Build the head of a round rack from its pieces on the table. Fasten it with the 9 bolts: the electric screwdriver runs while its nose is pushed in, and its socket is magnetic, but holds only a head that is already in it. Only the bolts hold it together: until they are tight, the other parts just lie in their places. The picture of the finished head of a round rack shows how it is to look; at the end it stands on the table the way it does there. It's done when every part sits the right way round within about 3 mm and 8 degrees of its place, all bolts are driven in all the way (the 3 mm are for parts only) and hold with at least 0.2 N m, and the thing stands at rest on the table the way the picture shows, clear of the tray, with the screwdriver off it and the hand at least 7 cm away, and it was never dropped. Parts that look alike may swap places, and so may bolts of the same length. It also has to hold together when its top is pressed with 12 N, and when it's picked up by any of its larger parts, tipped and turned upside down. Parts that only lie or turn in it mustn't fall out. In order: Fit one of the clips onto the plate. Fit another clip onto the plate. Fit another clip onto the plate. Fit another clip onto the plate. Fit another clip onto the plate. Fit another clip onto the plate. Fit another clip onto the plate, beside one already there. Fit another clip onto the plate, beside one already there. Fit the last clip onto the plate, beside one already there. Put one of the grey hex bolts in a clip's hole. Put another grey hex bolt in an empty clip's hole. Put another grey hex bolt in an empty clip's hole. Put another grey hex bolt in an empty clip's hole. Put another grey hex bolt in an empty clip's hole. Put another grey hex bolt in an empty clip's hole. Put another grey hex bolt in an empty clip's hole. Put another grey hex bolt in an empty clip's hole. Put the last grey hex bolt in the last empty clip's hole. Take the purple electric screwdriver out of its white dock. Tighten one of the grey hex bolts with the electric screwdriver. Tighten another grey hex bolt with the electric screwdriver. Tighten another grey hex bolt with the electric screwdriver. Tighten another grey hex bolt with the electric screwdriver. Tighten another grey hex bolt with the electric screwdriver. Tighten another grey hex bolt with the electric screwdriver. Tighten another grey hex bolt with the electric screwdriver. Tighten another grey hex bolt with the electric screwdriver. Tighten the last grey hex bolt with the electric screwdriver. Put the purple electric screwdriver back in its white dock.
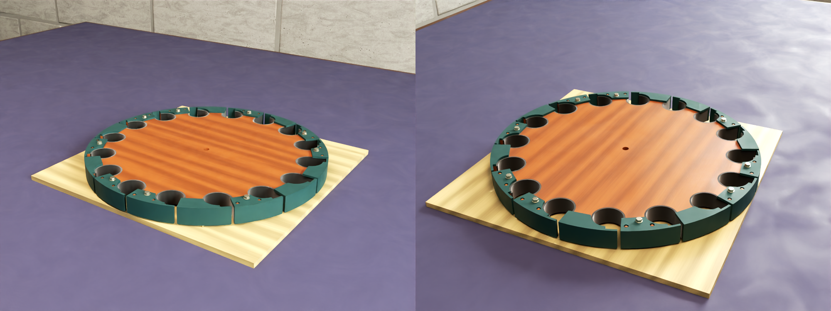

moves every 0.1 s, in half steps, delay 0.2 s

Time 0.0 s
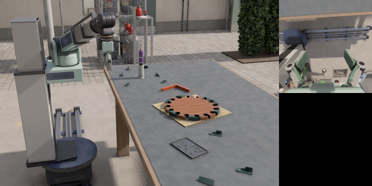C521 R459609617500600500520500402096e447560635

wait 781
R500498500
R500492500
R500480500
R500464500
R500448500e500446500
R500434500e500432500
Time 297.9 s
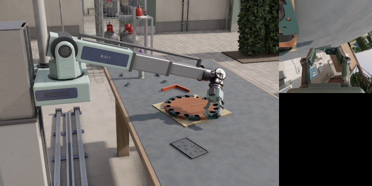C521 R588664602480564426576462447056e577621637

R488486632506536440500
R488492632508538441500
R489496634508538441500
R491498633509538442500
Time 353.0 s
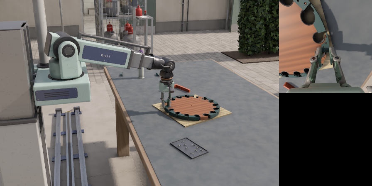C521 R536670641502600502403502476020e512607630

hold
R500504500500500500515
R500502500500500500504
hold
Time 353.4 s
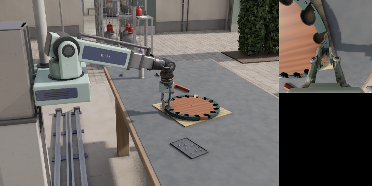C521 R536671641502600502403502476020e512608630

hold
hold
hold
hold
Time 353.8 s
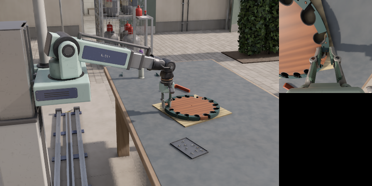C521 R536671641502600502403502476024e512608630

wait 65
R499486503
R498466505
R488450527499496498500
R474444553500488496540
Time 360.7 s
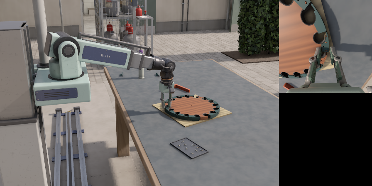C521 R536669641502600502403502476024e512606631

R458448585500480491540
R447456607499472487540
R444466618499468485540
R446474621499466485524
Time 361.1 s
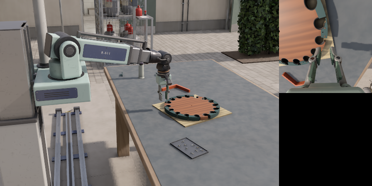C521 R530661653506600502406506467048e505599640

R449480624499468485500
R450484625499468485500
R448488626497468486500
R449490628497468486500
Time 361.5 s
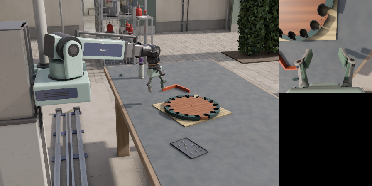C521 R522657673515599502414513450072e494596656

R448492629495468487500
R444490631495470487500
R444492631495470487500
R445494628495470487500
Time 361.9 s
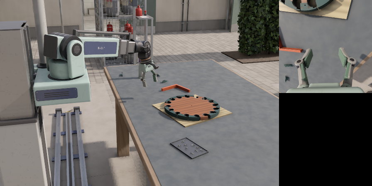C521 R513655694522597502426518435072e484596674

R446500630495470487500
R448504634493470488500
R448504634492470486500
R447502632492470486500
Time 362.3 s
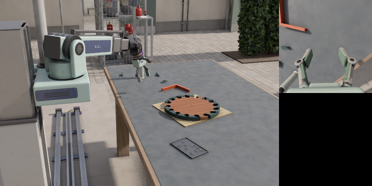C521 R504655716529596503440521423072e474596693

R447498627492472486500
R446496626491472487500
R445498624490472485500
R443504625490470485500
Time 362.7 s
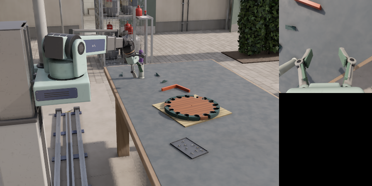C521 R495654738537593503455521413072e465598713

R441510626490470485500
R441514626488472486500
R442518623488472486500
R442522623487472484500
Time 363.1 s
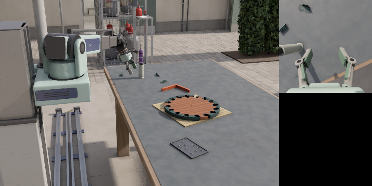C521 R486656758544590504472518406072e454601733

R442524623487472484500
R440526624484472484500
R442528623484472484500
R445530624482470485500
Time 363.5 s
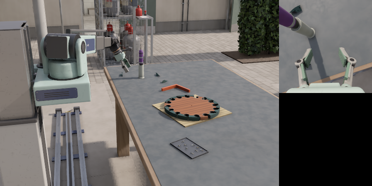C521 R476659779551586504488512401072e442606753

R447536616485474485500
R452544604487478489500
R464550577491486491500
R478550547495492496500
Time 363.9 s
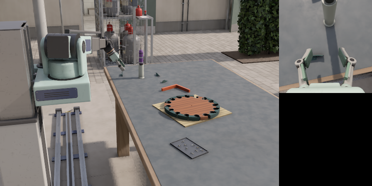C521 R468665798557582504504502400072e432614772

R489538522
R496524505
R498510501
hold
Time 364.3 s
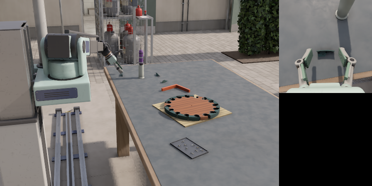C521 R465672804559581504508500400072e428621778

hold
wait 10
R504504500
R507508501
R507518501
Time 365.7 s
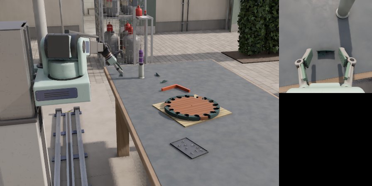C521 R465672804559581505508500400072e429621778

R504524500
R502524499
R502516499500500500481
R500510500
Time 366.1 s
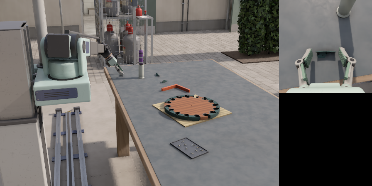C521 R466676804559581505508500400072e429624778

R500504500
hold
hold
R500502500500500500496
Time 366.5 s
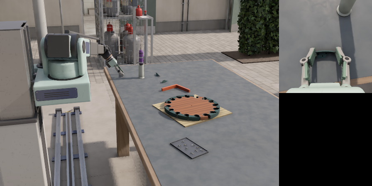C521 R466676804559580505508500400056e429625778

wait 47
R500500500
R501484497
R504462491497498499500
R517446468488490500500
R532440442475482500500
R551448418460470502500
